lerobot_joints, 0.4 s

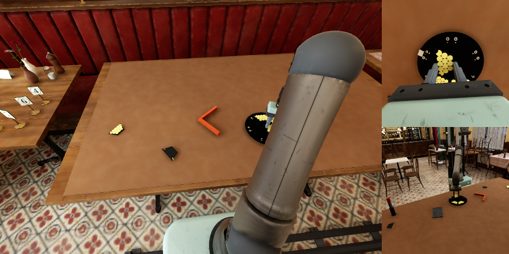R joints 27 32 -10 103 7 46 -15, 463 -291 53, 0 0 -100, 43 90 0, 37. Torso joints 405. Base. Camera 9 141 652, 63 -7 -77, -12 -99 0
{"j1.pos": 26.5, "j2.pos": 31.7, "j3.pos": -10.3, "j4.pos": 102.9, "j5.pos": 7.3, "j6.pos": 46.3, "j7.pos": -15.0, "grip.pos": 34, "t1.pos": 405.0, "forward.pos": 0.0, "left.pos": 0.0, "turn_left.pos": 0.0}

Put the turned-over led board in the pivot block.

{"j1.pos": 30.5, "j2.pos": 37.1, "j3.pos": -11.5, "j4.pos": 95.7, "j5.pos": 9.0, "j6.pos": 48.1, "j7.pos": -14.8, "grip.pos": 32, "t1.pos": 405.1, "forward.pos": 0.0, "left.pos": -0.3, "turn_left.pos": 0.0}
